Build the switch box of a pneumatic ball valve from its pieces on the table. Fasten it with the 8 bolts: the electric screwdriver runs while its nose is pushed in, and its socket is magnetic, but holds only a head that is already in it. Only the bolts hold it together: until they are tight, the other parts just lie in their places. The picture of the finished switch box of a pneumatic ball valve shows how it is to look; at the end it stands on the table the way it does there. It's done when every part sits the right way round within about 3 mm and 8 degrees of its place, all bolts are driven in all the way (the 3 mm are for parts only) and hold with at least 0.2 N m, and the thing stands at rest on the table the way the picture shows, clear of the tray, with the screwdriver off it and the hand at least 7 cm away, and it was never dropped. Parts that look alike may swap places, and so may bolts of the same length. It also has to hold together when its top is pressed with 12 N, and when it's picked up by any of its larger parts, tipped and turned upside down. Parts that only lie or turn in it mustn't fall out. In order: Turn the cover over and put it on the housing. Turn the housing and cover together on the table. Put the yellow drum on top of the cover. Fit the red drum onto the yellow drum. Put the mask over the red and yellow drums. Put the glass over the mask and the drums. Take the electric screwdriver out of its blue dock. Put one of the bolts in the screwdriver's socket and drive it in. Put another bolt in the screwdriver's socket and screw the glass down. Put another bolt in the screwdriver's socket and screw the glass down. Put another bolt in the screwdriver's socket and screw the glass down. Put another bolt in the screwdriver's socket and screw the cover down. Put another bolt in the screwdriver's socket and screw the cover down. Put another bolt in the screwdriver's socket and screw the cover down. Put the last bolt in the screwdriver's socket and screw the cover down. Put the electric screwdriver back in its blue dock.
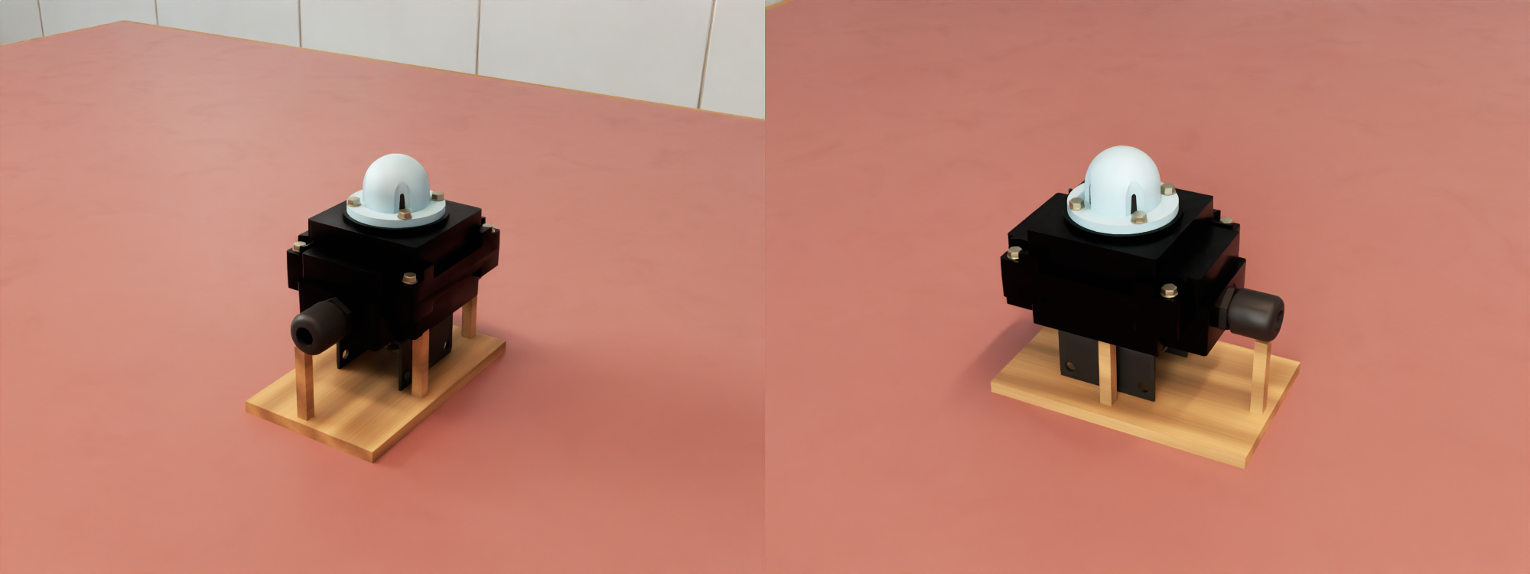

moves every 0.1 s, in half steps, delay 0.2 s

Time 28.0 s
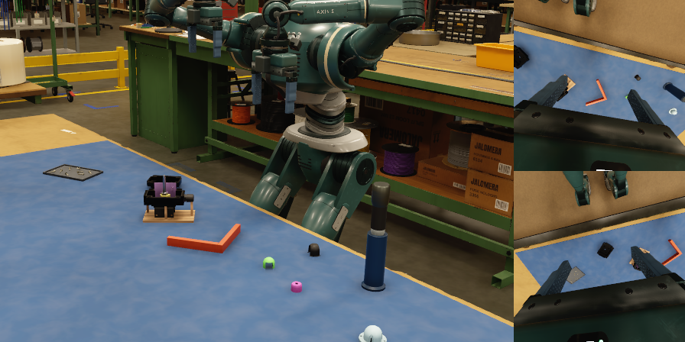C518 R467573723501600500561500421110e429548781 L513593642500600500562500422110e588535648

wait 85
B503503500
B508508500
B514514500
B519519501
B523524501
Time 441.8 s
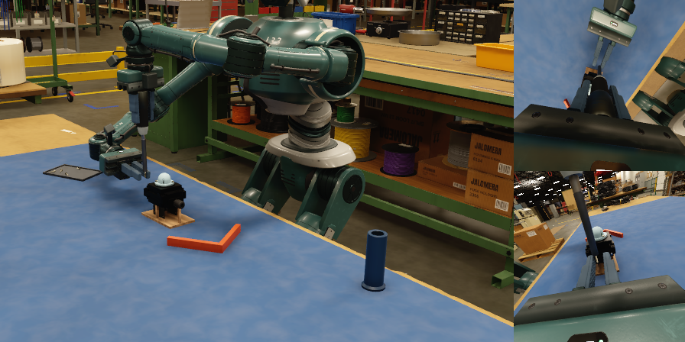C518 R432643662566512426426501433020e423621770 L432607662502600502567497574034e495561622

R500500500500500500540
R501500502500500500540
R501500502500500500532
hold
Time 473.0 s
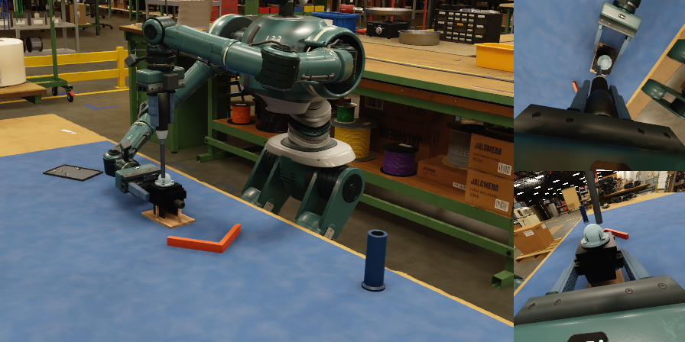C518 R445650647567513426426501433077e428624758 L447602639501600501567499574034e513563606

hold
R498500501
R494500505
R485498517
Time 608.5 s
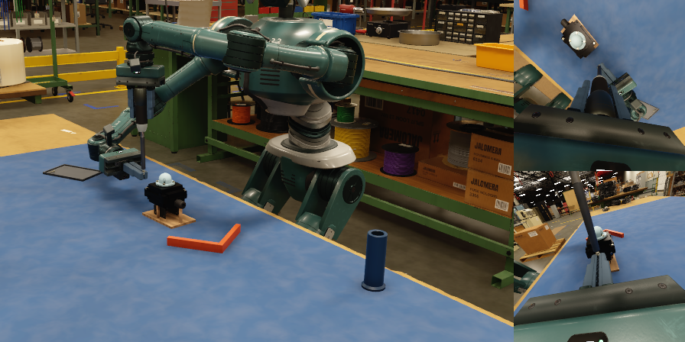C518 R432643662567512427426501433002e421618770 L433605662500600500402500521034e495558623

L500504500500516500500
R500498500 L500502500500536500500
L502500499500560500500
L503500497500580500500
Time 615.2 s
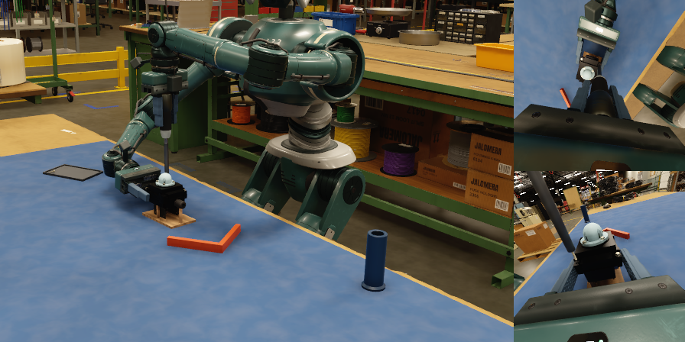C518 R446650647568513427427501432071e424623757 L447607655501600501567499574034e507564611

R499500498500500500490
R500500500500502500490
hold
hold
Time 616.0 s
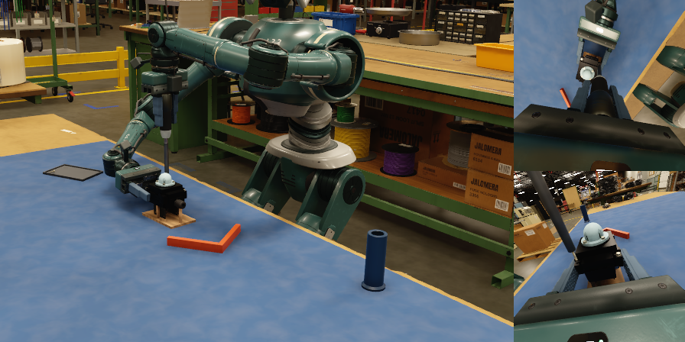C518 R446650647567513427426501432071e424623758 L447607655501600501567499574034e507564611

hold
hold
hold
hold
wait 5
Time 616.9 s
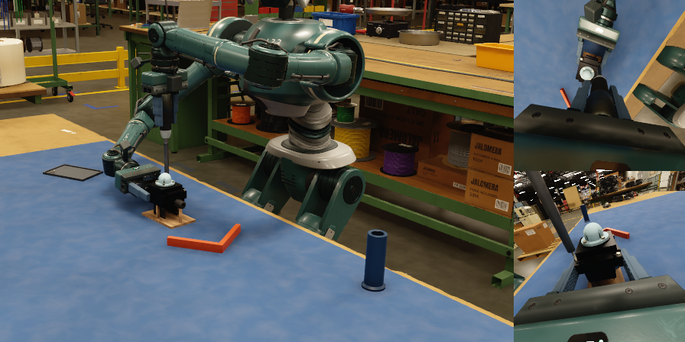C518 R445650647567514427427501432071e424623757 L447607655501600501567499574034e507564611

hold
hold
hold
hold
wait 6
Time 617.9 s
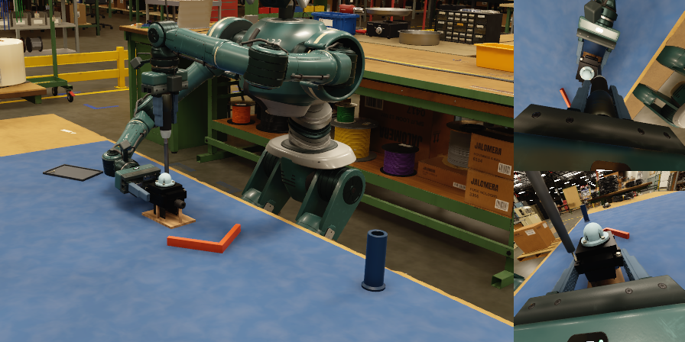C518 R445650647567514427427501432071e424623757 L447607655501600501567499574034e507564611

hold
hold
hold
hold
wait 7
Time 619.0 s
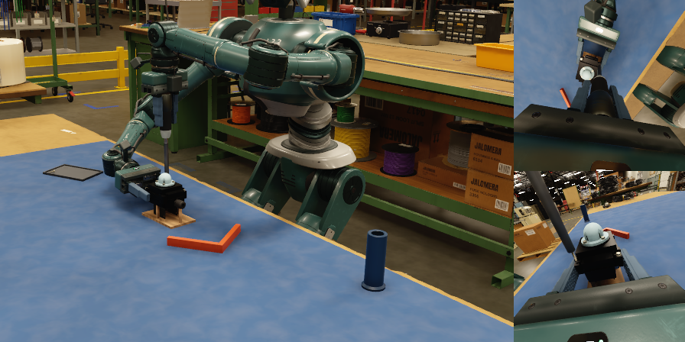C518 R445650647567514427427501432071e424623757 L447607655501600501567499574034e507564611

hold
hold
hold
hold
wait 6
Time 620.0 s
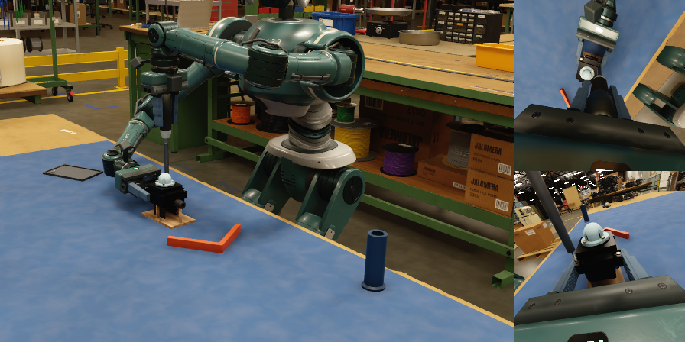C518 R445650647567514427427501432071e424623757 L447607655501600501567499574034e507564611

hold
hold
hold
hold
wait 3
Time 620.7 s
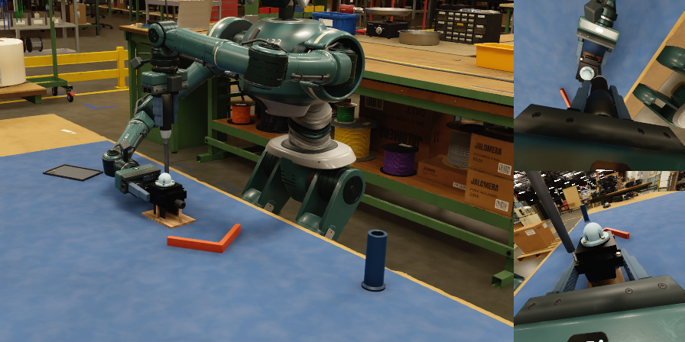C518 R445650647567513427427501432071e424623757 L447607655501600501567499574034e507564611

hold
hold
hold
hold
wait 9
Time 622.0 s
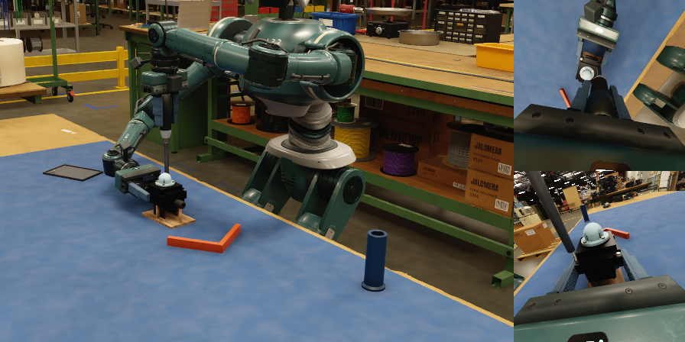C518 R445650647567513427427501432071e424623757 L447607655501600501567499574034e507564611

hold
hold
hold
hold
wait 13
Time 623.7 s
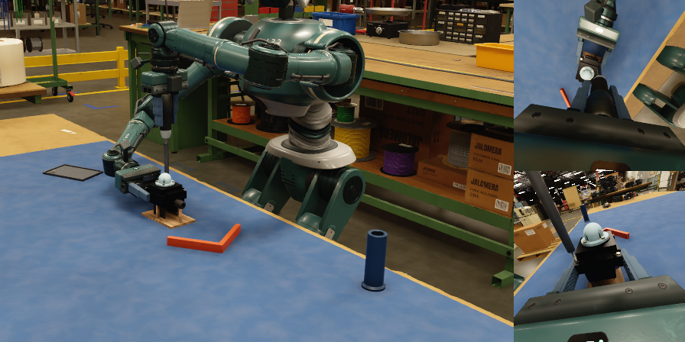C518 R445650647567514427427501432071e424623757 L447607655501600501567499574034e507564611

hold
hold
hold
hold
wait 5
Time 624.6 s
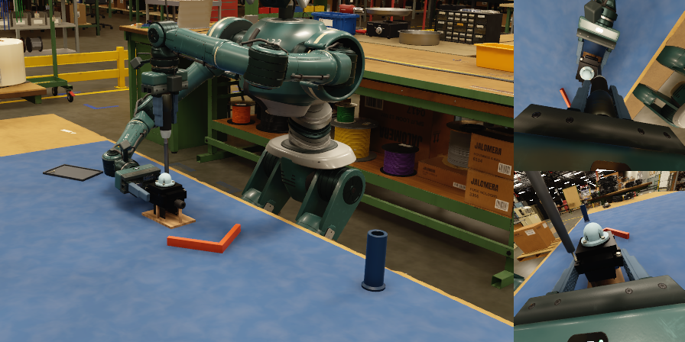C518 R445650647567514427427501432071e424623757 L447607655501600501567499574034e507564611

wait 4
L501502502
L504504502
L504504502
L503504500
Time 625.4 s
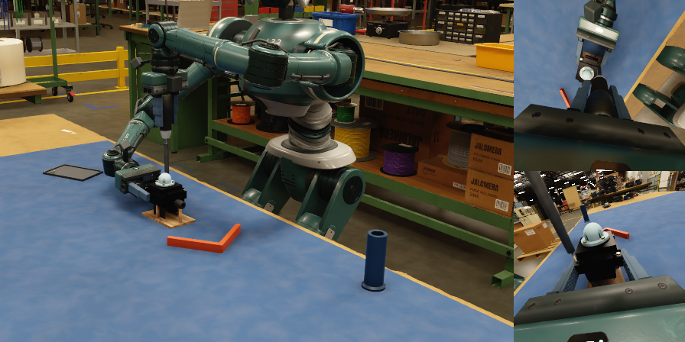C518 R445650647567513427427501432071e424623757 L447608655501600501567499574034e507564611

hold
hold
hold
L500498503
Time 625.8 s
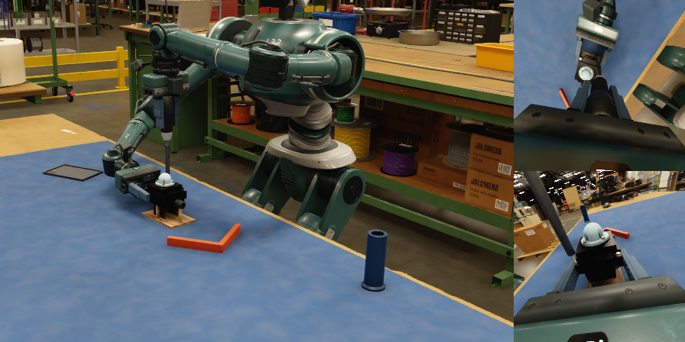C518 R445650647567513427427501432071e424623757 L448609655501600501567499574034e508565610

hold
L498500501
L500500500
hold
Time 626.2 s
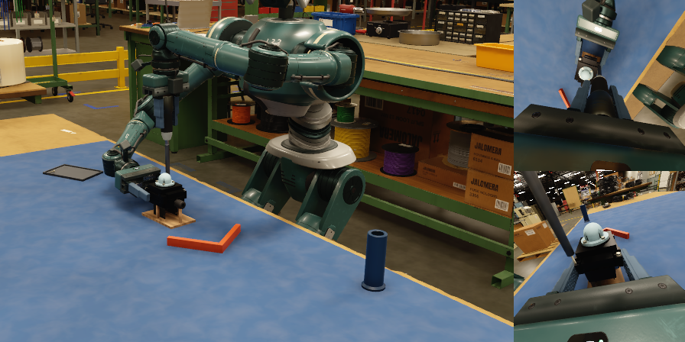C518 R445650647567513427427501432071e424623758 L448609656501600501567499574034e507565610

L503498500
hold
L500500500
L498504501
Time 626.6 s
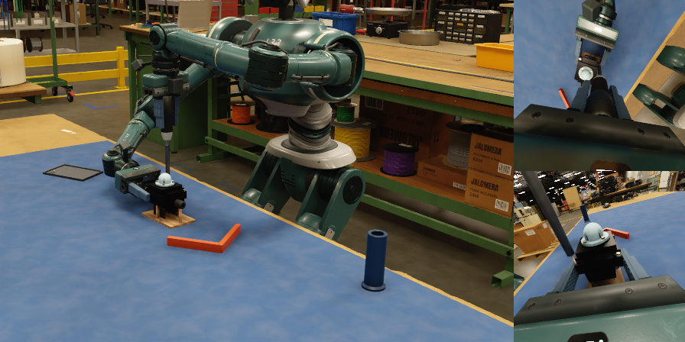C518 R445650647567513427427501432071e424623757 L448609656501600501567499574034e507565610

L500506503
L500510503
hold
R500500500 L500496500
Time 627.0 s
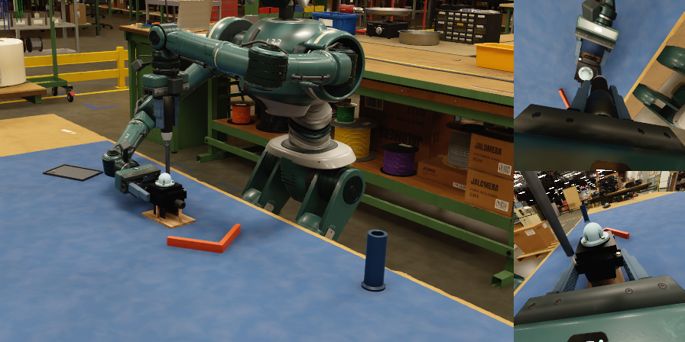C518 R445650647567513427427501432071e424623757 L448609656501600501567499574034e507565611

hold
hold
L500500500
hold
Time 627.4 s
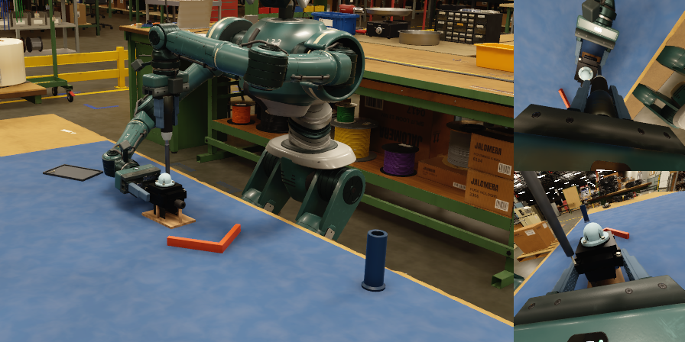C518 R445650647567513427427501432071e424623757 L447609656501600501567499574034e507565611

hold
hold
hold
hold
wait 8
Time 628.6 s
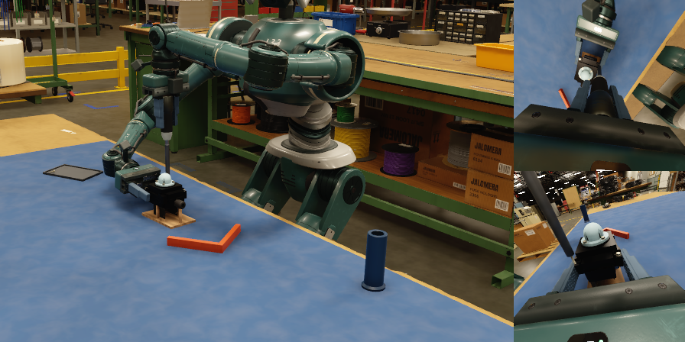C518 R445650647567513427426501432071e424623757 L447609656501600501567499574034e507565611

hold
hold
hold
hold
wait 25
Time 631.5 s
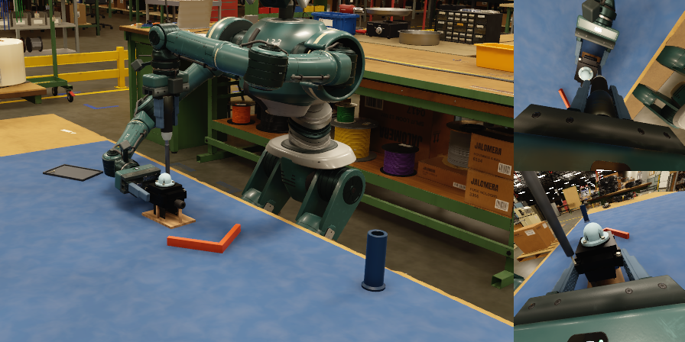C518 R445650647567513427426501432071e424623758 L447609656501600501567499574034e507565611

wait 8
L499500498
L497500497
hold
L499502498
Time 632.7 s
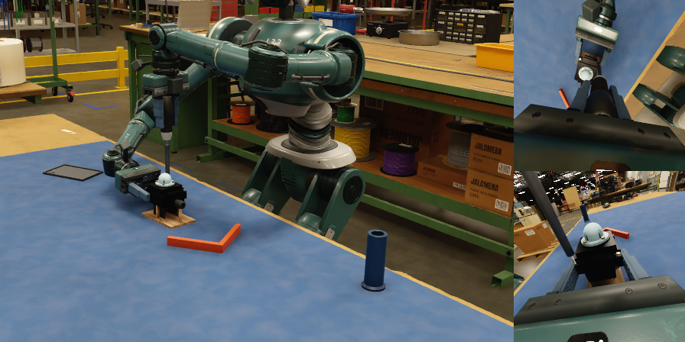C518 R445650647567513427426501432071e424623758 L447609656501600501567498574034e507565611

L502502499
L503504500
L500504500
L499504498
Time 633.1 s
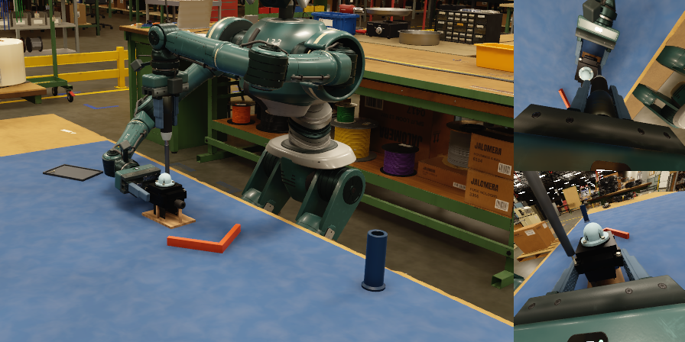C518 R445650647567513427426501432071e424623757 L447609656501600502567498574034e507565610

hold
L500504497
L502504499
L501504502
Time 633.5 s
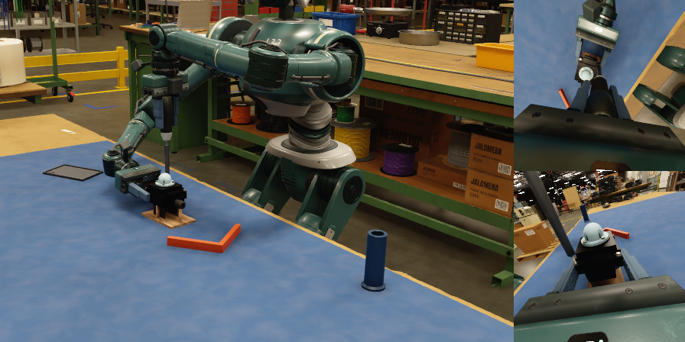C518 R445650647567513427426501432071e424623757 L447609656501600502567498574034e507565610

hold
L500504500
L499506498
L499510498
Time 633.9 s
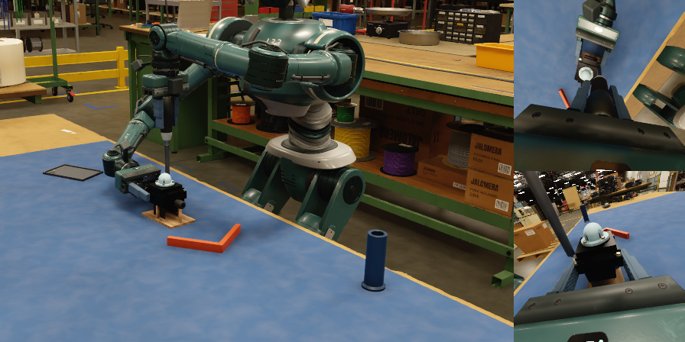C518 R445650647567513427426501432071e424623757 L447609656501600501567499574034e507565610

L499514498
L500514500
L500496500
hold
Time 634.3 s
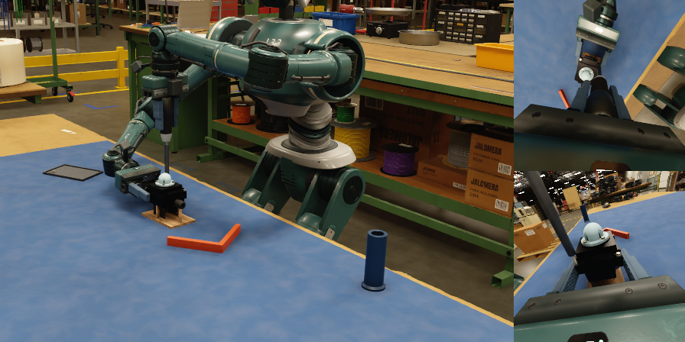C518 R445650647567513427426501432071e424623757 L447610655500600501567499575034e507565610

hold
hold
hold
hold
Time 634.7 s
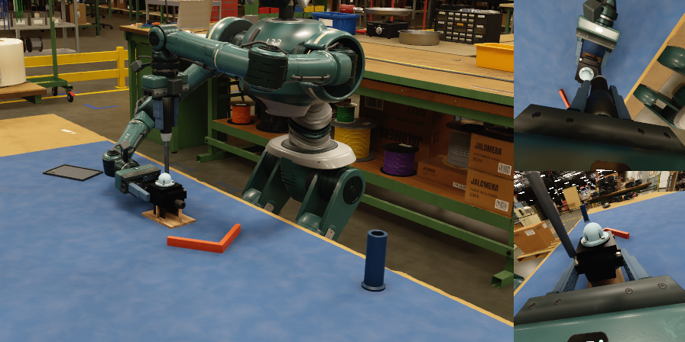C518 R445650647567513427426501432071e424623758 L447609655501600501567499574034e507565611

hold
hold
hold
hold
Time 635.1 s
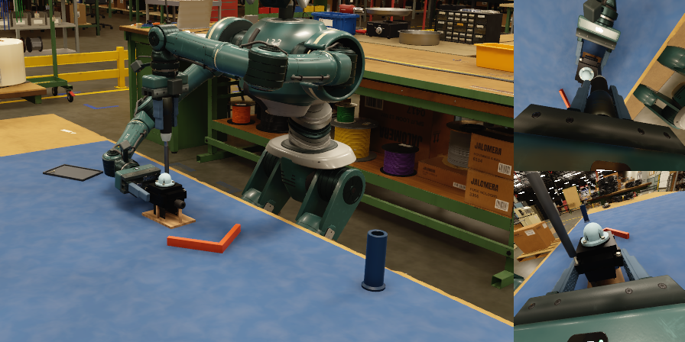C518 R445650647567513427426501432071e424623758 L447609655501600501567499574034e507565611

hold
hold
hold
hold
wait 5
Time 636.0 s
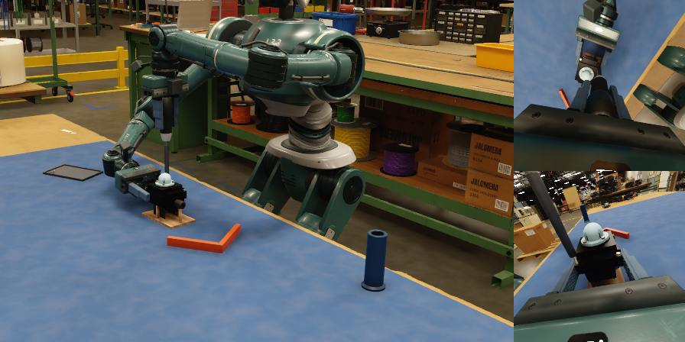C518 R445650647567513427426501432071e424623758 L447609655501600501567499574034e507565611

hold
hold
hold
hold
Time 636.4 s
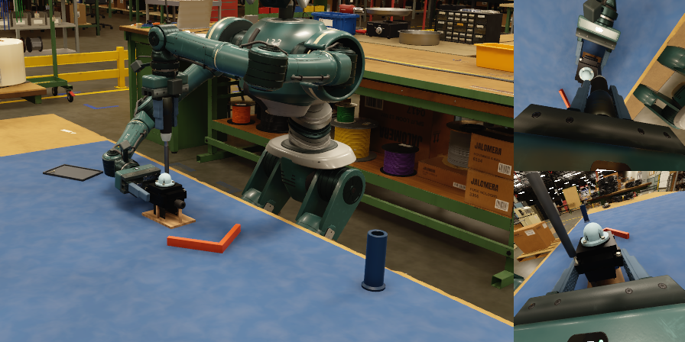C518 R445650647567513427426501432071e424623758 L447609655501600501567499574034e507565611

hold
hold
hold
hold
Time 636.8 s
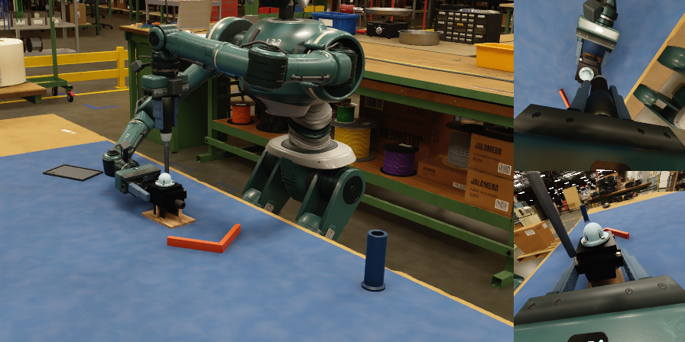C518 R445650647567513427426501432071e424623758 L447609655501600501567499574034e507565611

hold
hold
hold
hold
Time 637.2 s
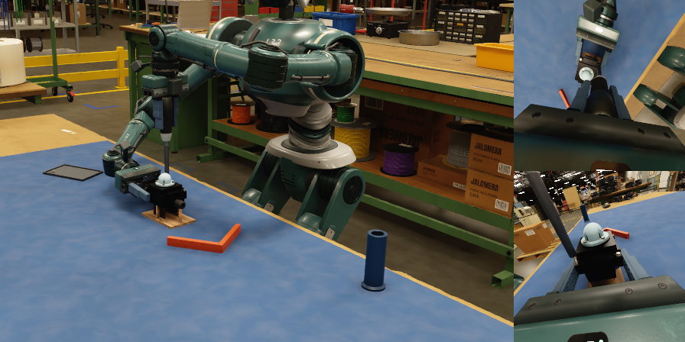C518 R445650647567513427426501432071e424623758 L447609655501600501567499574034e507565611

hold
hold
hold
hold
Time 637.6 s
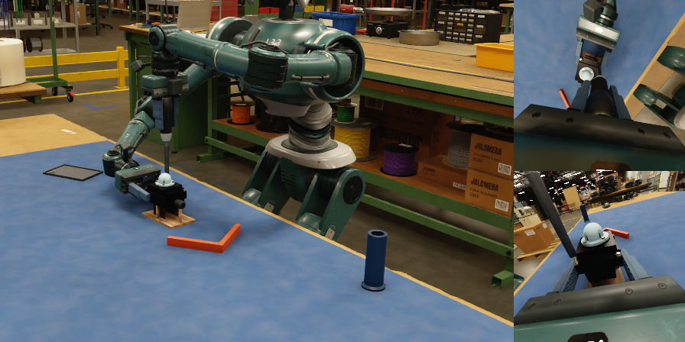C518 R445650647567513427426501432071e424623758 L447609655501600501567499574034e507565611

hold
hold
hold
hold
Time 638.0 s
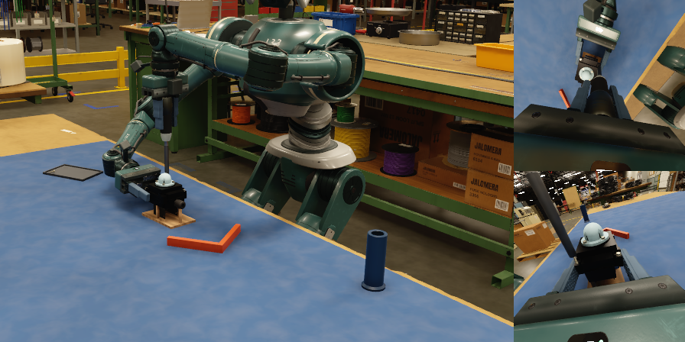C518 R445650647567513427426501432071e424623758 L447609655501600501567499574034e507565611

hold
hold
hold
hold
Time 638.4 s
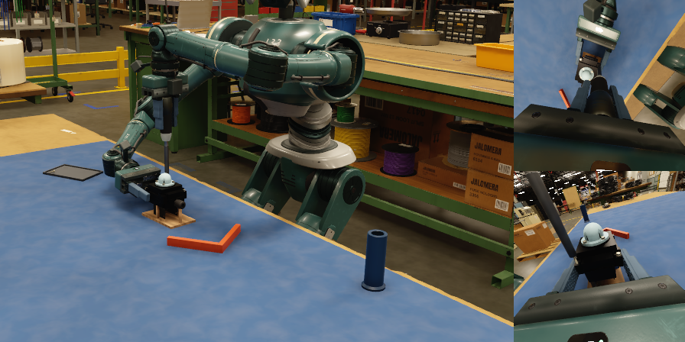C518 R445650647567513427426501432071e424623758 L447609655501600501567499574034e507565611

hold
hold
hold
hold
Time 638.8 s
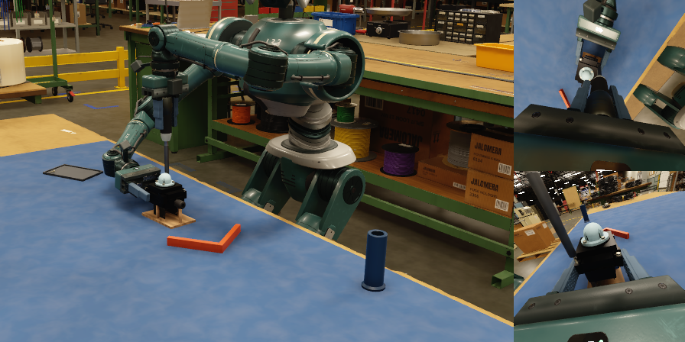C518 R445650647567513427426501432071e424623758 L447609655501600501567499574034e507565611

hold
hold
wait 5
L502500499
L503500500
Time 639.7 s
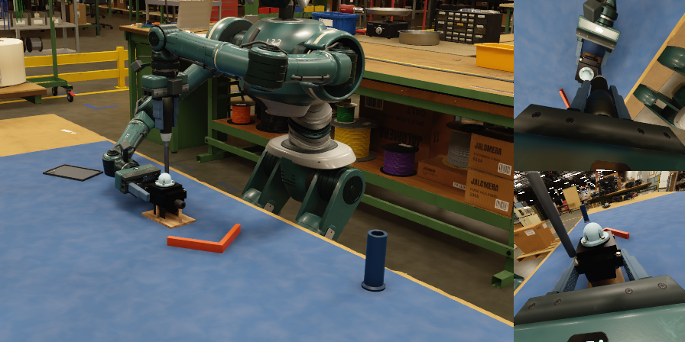C518 R445650647567513427426501432071e424623758 L447609655501600501567499574034e507565611

L501500502
hold
L499498498
hold
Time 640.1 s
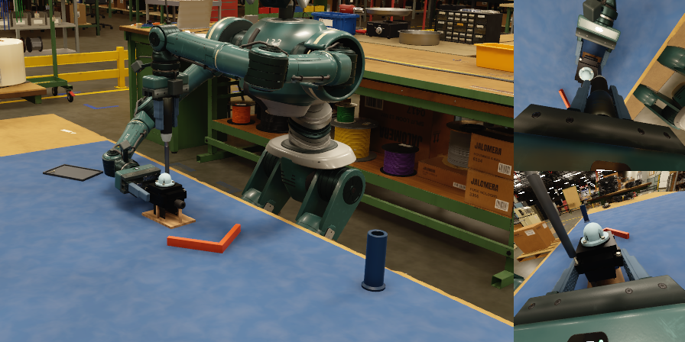C518 R445650647567513427426501432071e424623758 L447610655500600501567499574034e507565610

L500498500
hold
L501500502
hold
L500500500
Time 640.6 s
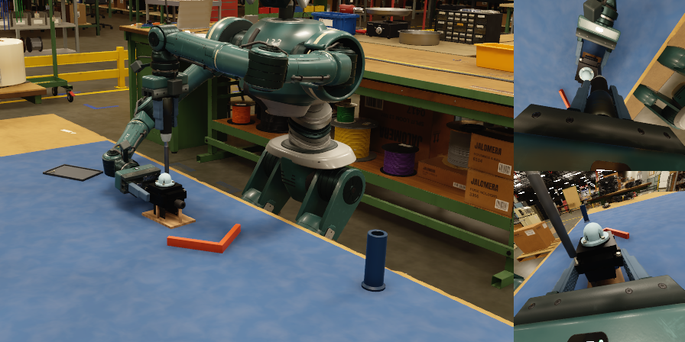C518 R445650647567513427426501432071e424623758 L447610655501600501567499574034e507565610

L502500499
L502504499
L500506500
hold
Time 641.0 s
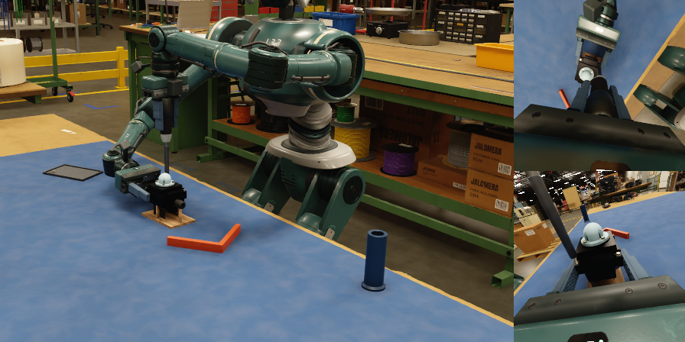C518 R445650647567513427426501432071e424623758 L447610655500600501567499574034e507565610

L500500500499500498500
hold
hold
hold
